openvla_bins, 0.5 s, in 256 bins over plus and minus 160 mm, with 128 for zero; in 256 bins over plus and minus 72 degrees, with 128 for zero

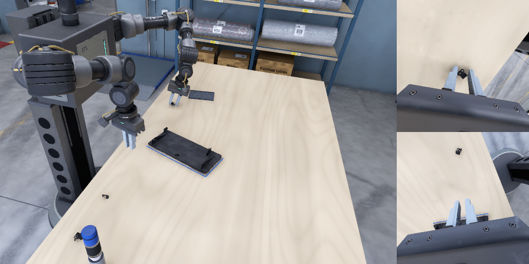R -242 45 1010, -6 81 59, -83 -37 42, 12. L -137 -160 1560, -35 76 55, -94 -28 -21, 24. Base. Camera 1575, 6 -81 -59

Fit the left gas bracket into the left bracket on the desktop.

161 116 153 138 127 104 28 129 114 119 128 128 128 0 128 128 128
